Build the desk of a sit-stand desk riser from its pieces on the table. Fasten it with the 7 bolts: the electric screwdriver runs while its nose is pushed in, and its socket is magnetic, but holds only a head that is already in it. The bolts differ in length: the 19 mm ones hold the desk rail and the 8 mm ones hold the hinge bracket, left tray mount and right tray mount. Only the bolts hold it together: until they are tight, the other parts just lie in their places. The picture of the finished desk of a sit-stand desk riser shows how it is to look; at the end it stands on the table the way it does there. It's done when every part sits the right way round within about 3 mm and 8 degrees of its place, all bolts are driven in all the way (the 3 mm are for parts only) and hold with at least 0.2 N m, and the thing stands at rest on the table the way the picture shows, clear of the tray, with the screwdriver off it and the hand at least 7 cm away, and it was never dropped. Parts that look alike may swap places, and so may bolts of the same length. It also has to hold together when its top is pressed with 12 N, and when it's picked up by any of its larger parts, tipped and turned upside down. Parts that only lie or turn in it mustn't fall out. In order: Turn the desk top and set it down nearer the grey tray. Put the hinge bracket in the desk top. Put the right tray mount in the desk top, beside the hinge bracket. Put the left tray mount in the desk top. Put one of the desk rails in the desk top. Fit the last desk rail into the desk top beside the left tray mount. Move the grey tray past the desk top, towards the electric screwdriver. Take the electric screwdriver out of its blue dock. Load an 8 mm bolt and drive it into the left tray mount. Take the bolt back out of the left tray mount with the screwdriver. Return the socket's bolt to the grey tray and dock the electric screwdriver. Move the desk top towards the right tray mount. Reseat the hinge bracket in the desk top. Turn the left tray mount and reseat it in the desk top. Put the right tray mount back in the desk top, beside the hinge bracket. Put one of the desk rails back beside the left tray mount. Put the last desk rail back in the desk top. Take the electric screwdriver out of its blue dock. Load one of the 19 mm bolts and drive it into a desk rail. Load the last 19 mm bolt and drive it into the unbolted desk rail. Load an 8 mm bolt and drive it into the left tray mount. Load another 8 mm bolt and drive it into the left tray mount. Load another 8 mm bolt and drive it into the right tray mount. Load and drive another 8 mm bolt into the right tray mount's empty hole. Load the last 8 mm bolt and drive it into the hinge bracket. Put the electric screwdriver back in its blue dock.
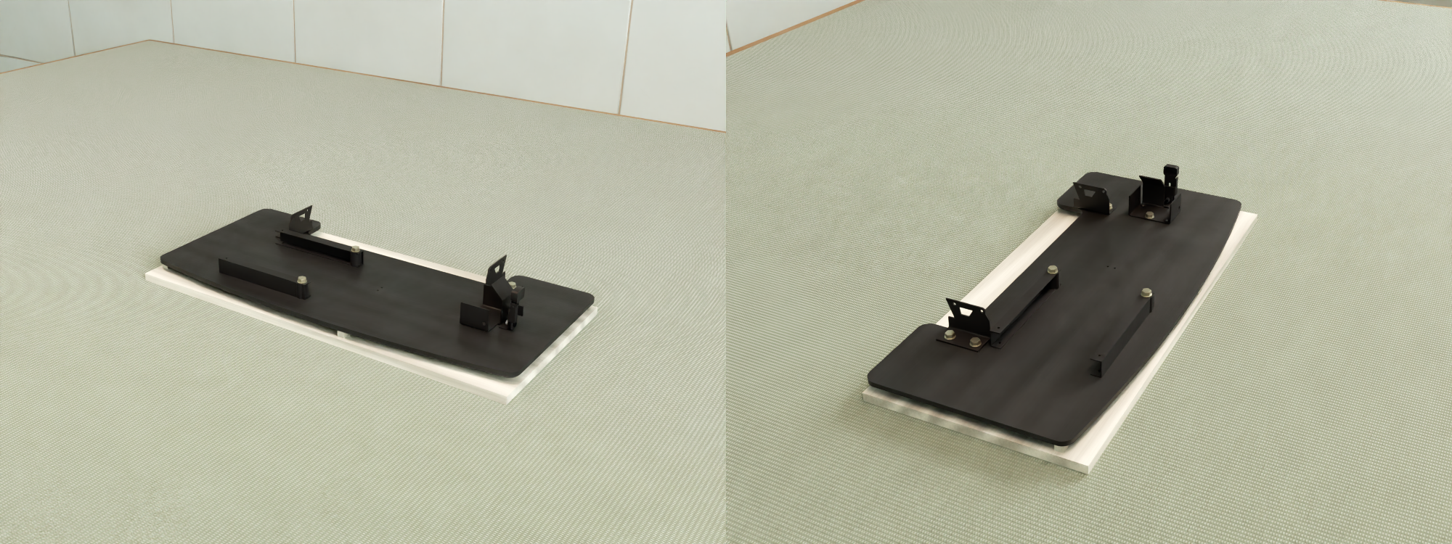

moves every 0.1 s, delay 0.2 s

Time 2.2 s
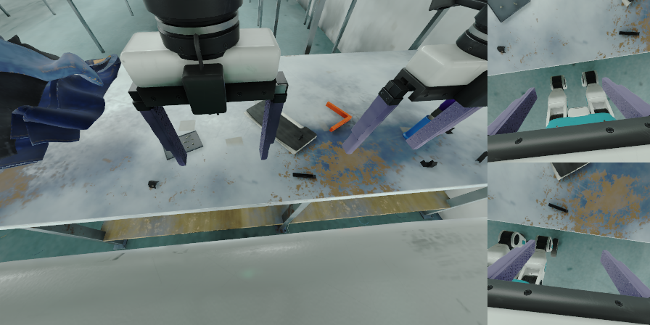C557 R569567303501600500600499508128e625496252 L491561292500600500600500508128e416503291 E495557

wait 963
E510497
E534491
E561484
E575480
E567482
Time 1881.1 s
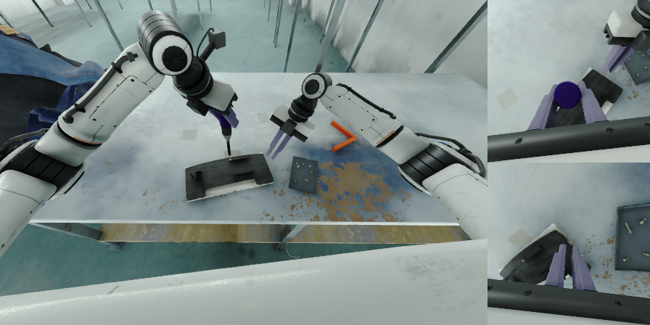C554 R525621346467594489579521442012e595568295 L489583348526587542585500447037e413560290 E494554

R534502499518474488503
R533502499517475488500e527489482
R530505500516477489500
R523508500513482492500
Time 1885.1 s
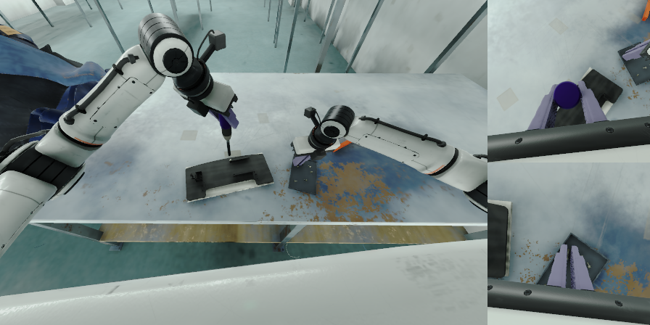C554 R553630345496597526599500516008e614565281 L489584348526587542585500447037e413561290 E494554

R499502500
R499502500500500500492
hold
hold
hold
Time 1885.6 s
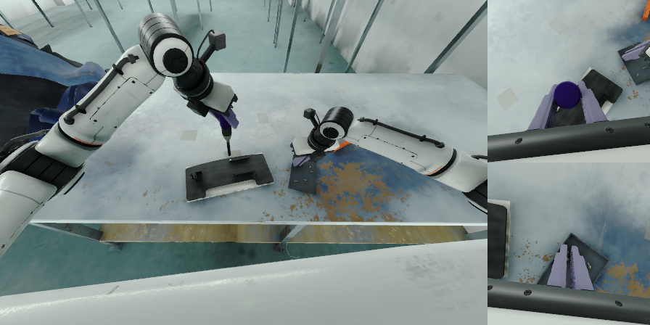C554 R552631345496596526599500516008e614565281 L489584349526587542585500447037e413561290 E494554

hold
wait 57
R500500499
R500493499
R501485499498503501500
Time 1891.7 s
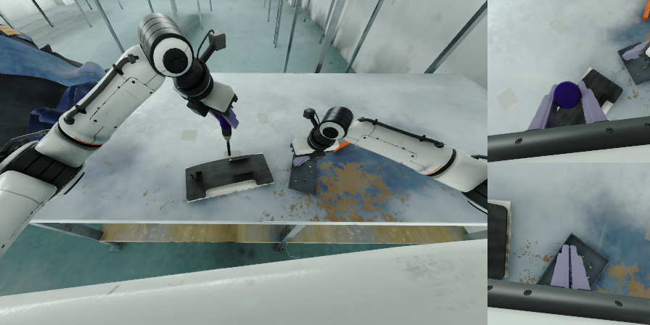C554 R552631345496597526599500516002e614565281 L489584349526587542585500447037e413561290 E494554

R501486497493511504500
R500492493488519508500
R499497491486523510500
R499499490485525511500
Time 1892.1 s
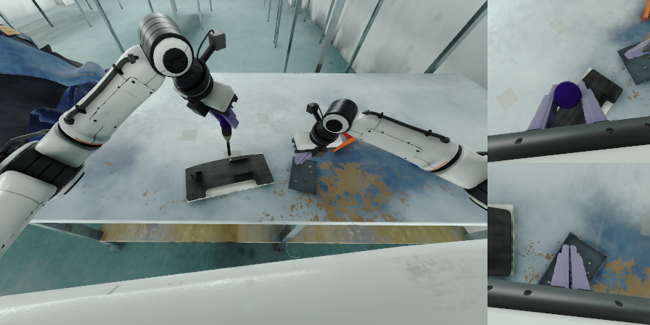C554 R553627344495597522600503508002e614564282 L489584349526587542585500447037e413561290 E494554

R498500490484525511500
R498499491484525510500
R498499491484525510500e503500498
R498499491485525511500 L501499499500499499500
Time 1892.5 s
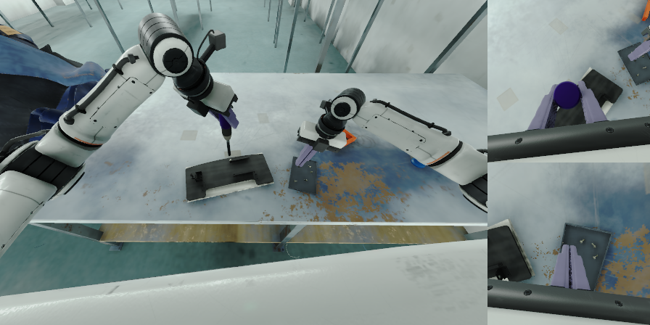C554 R552626340483599503594517469002e613565282 L489584348526587542585500447037e413561290 E494554

R498498493485525511500 L509498496500496497500
R497498493485525511500 L519498493499491494500
R498499492484525511500 L530497488499486490500
R498498493484525511500 L539494484499482487500
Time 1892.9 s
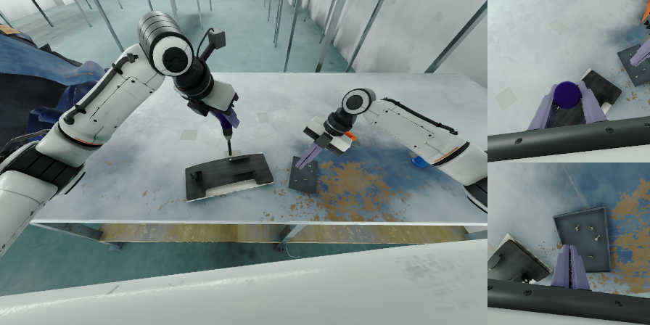C554 R551625336466593490571518432002e615565280 L491583348527586542586498449037e414561291 E494554

R498497495485524510500 L543492482498480486500
R498497495487522509500 L544492482498480486500
R498498496490518508500 L544492482498480485500
R499499497493512506500 L543493483499481485500
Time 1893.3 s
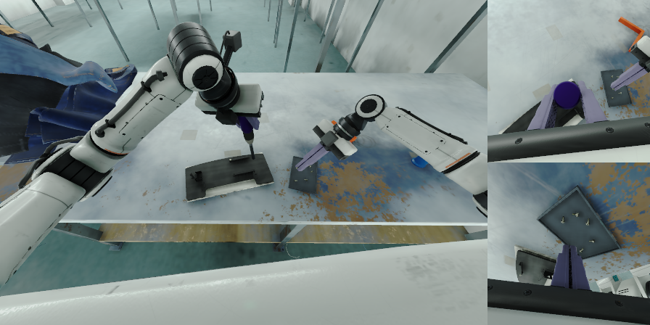C554 R550624334448584485542510410002e617567275 L504581343530583547594483470037e425565292 E494554

R500500499496506503500 L538501487499485488500
R500500500 L531509491499489492500e525507496
L519513496
L509513499500499498500
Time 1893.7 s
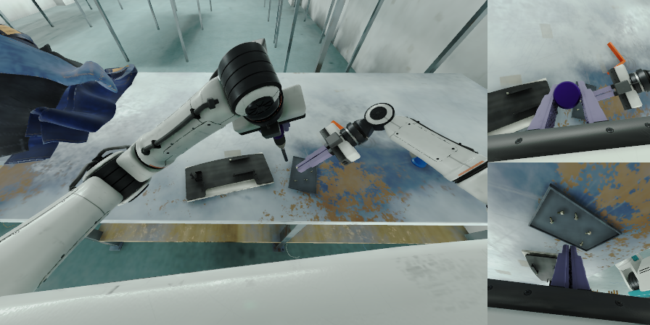C554 R550624332436576488518499402002e620567271 L525579335532577555592461500037e441570292 E494554

L504510500500500499500
L502506500
L502502499
hold
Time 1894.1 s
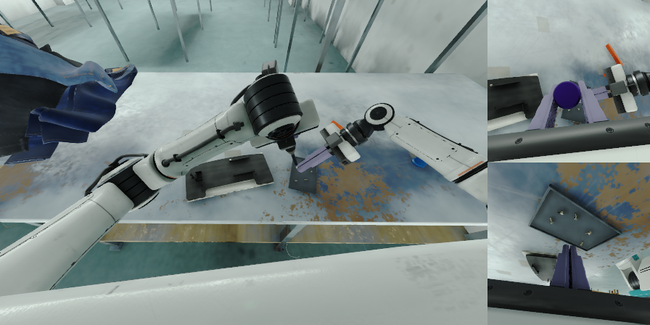C554 R550624332436576487518499402002e620567271 L531585334532576556590458505037e445573290 E494554

R500499500
L499499500
hold
hold
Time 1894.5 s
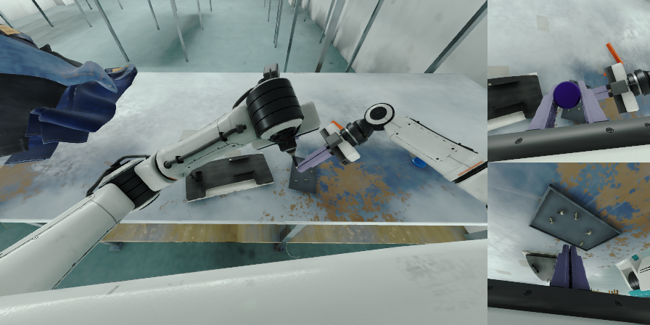C554 R550624332436576487518499402002e620567271 L531586334532576556590458505037e445573290 E494554

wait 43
L501500499
L501502498
L501503498
hold
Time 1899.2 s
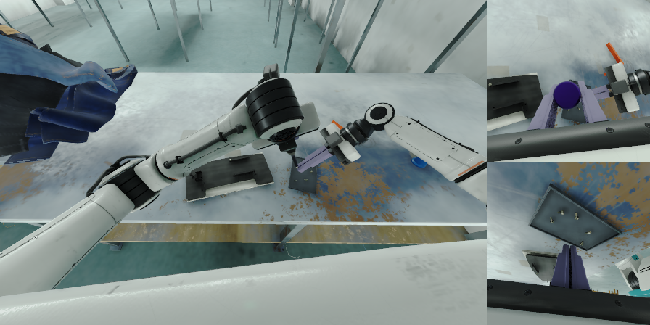C554 R550624332436576487518499402002e620567271 L531586333532576556591458505037e445573290 E494554

L501500499
L501501499
hold
L500501500
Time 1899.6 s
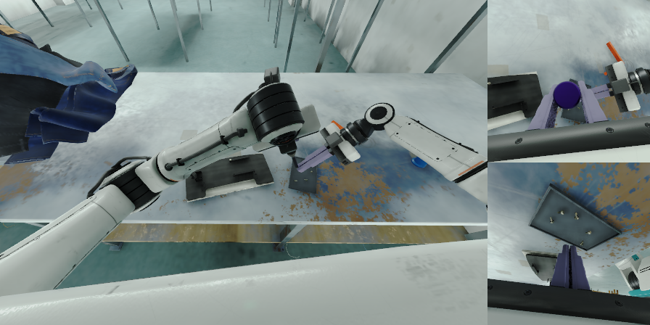C554 R550624332436576487518499402002e620567271 L532587333532576556591458505037e445574289 E494554

hold
hold
L501500499
hold
L501500500
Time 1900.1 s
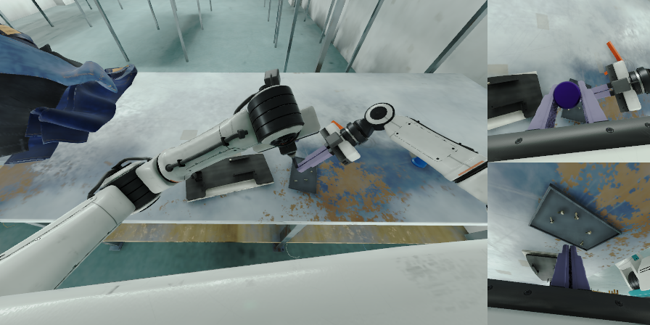C554 R550624332436576487518499402002e620567271 L532588333532576556591458505037e445574289 E494554

L500501500
hold
L500500499
L500500500498497500500
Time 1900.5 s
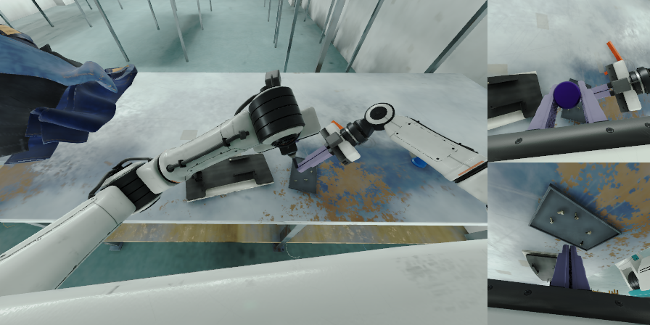C554 R550624332436576487518499402002e620567271 L532588333532576556591458505037e445574289 E494554

L500501500496492500500
L499500500496491499500
L499500499497493499500
L499500500500499500500
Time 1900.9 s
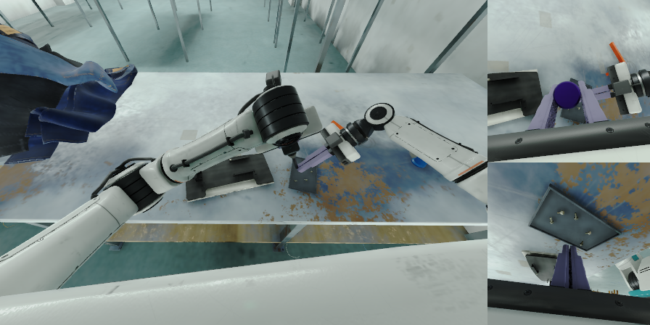C554 R550624332437576487518499402002e620567271 L532589333530577556590458509037e448574289 E494554

L501499499503507501500
L502499499505512501500
L503499500506514501500
L503499500505512501500
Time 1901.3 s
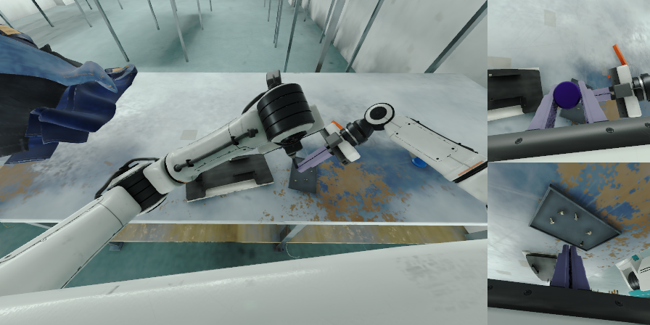C554 R550624332436576487518499402002e620567271 L532588333529578556590458513037e448574289 E494554

L502500500504509501500e488498501
L501501500501502500500
L499501500497493499500
L498501500494489499500
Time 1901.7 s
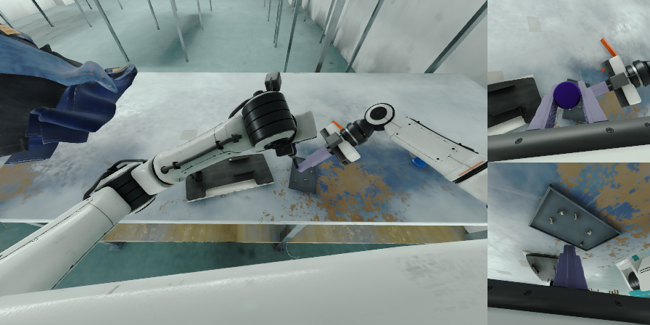C554 R550624332436576488518499402000e620567270 L533589333538574556591459493037e442575289 E494554

L499501499495489499500
L499501499497492499500
hold
hold
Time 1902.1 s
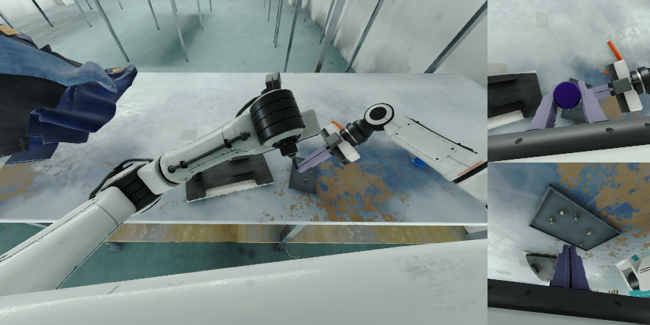C554 R550624332437576487518499402001e620567271 L532589333531577556590458508037e446574289 E494554

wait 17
R499500500500500500514
R499500500500500500510
hold
hold
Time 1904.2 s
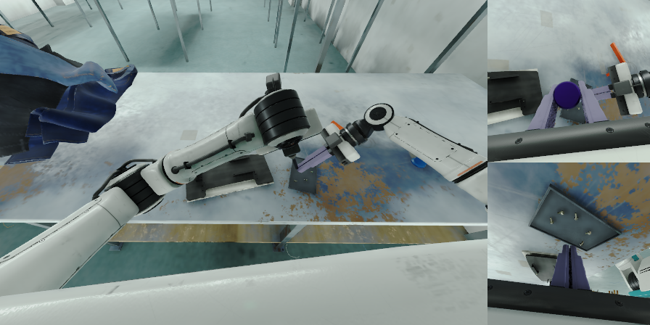C554 R550624332437576487518499402002e620567271 L532589333530577556590457511037e447575288 E494554

hold
hold
R502499500
R505496500
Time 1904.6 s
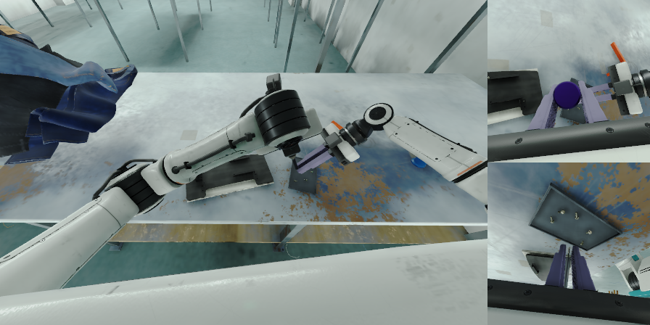C554 R549624332437576487518499402012e620567271 L532590333530577556590458511037e447575289 E494554

R508493501500500500510
R512491502
R512492502
R507496501
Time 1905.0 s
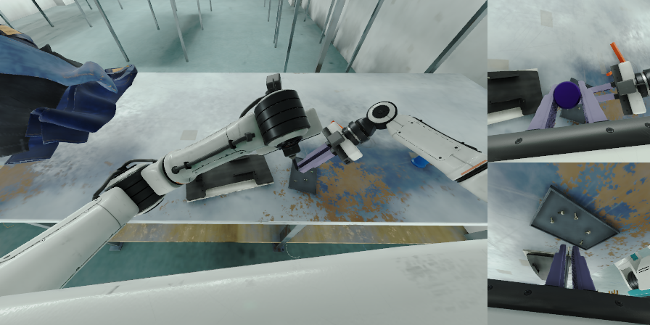C554 R551622332437576487518499402012e620566271 L532590333530577556590458511037e447575288 E494554

hold
hold
hold
hold
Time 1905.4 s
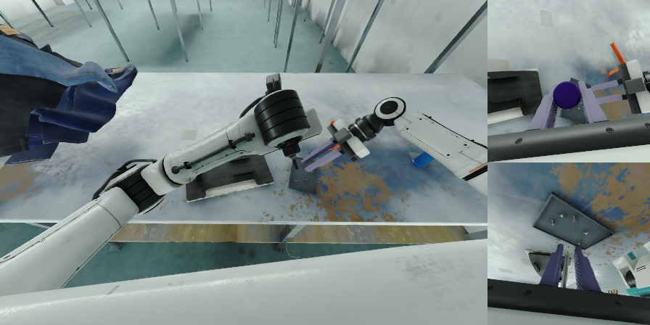C554 R555620333437576487518499402022e621565270 L532590333530577556590458511037e447575288 E494554

hold
hold
hold
hold
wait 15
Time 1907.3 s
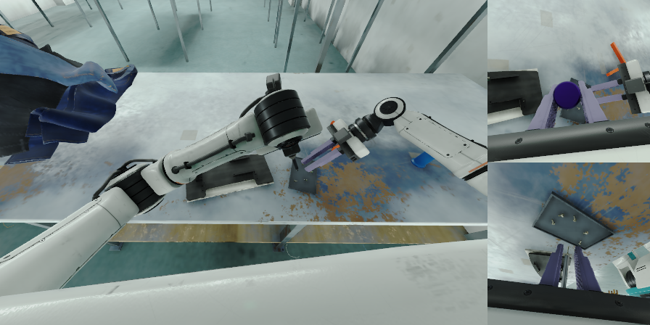C554 R555620333437576487518499402022e621565270 L532590333530577556590458511037e447575288 E494554

hold
hold
hold
hold
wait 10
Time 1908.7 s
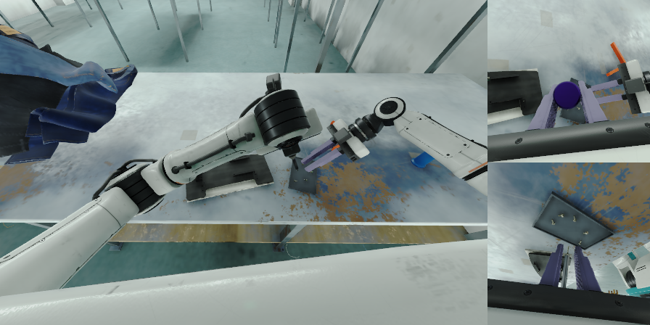C554 R555620333437576487518499402022e621565270 L532590333530577556590458511037e447575288 E494554

hold
hold
hold
hold
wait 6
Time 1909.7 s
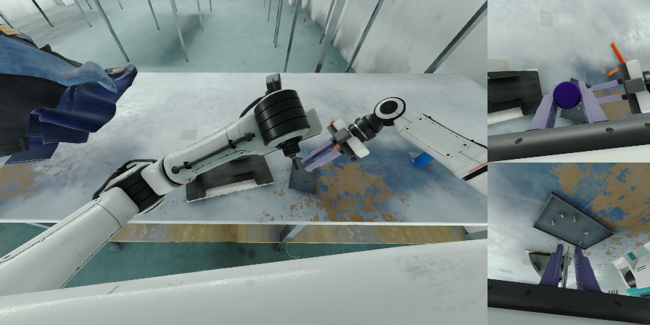C554 R555620333437576487518499402022e621565270 L532590333530577556590458511037e447575288 E494554

hold
hold
hold
hold
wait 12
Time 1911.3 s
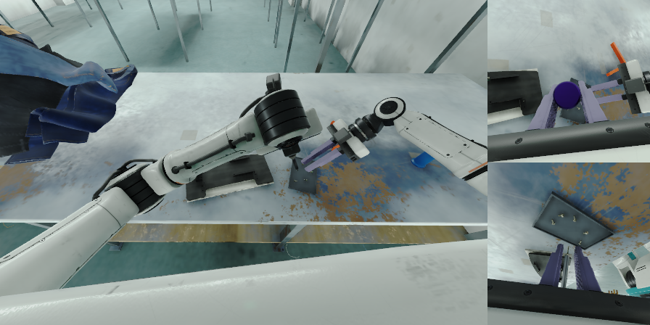C554 R555620333437576487518499402022e621565270 L532590333530577556590458511037e447575288 E494554

hold
hold
hold
hold
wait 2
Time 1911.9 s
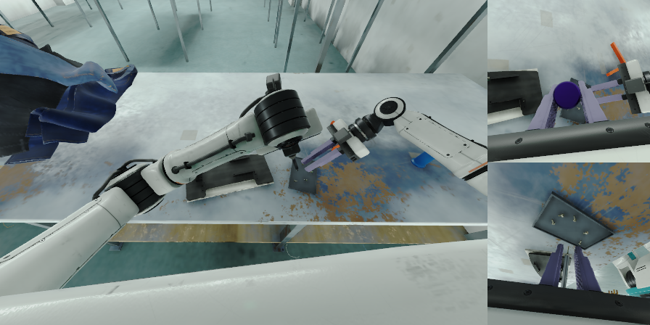C554 R555620333437576487518499402022e621565270 L532590333530577556590458511037e447575288 E494554

hold
hold
hold
hold
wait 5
